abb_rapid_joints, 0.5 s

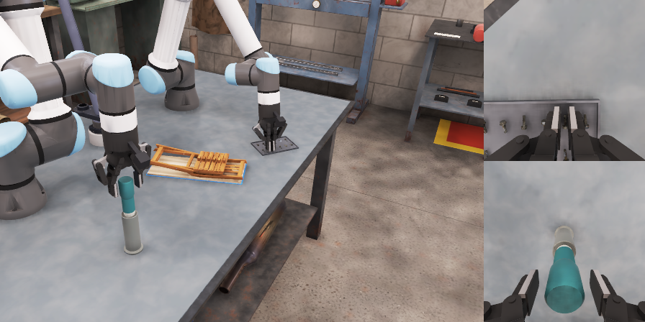R joints -19 -12 123 112 90 1, 464 -412 197, -1 0 -100, -33 -94 1, 56. L joints 3 19 125 154 83 -36, 560 227 30, 16 -13 -98, -64 -77 0, 8. Camera 1077 -1069 772, -38 78 -51, 89 45 3
T_ROB_R: MoveAbsJ [-18.6,-11.5,123.0,112.1,90.0,0.9], vmax, fine, tool0;
T_ROB_R: g_MoveTo 56.0;
T_ROB_L: MoveAbsJ [3.2,19.3,124.7,154.1,82.9,-35.6], vmax, fine, tool0;
T_ROB_L: g_MoveTo 7.6;

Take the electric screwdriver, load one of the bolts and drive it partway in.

T_ROB_R: MoveAbsJ [-18.6,-11.4,123.3,112.6,90.0,0.9], vmax, fine, tool0;
T_ROB_R: g_MoveTo 16.0;
T_ROB_L: MoveAbsJ [3.2,19.4,124.8,154.2,82.9,-35.6], vmax, fine, tool0;
T_ROB_L: g_MoveTo 2.6;
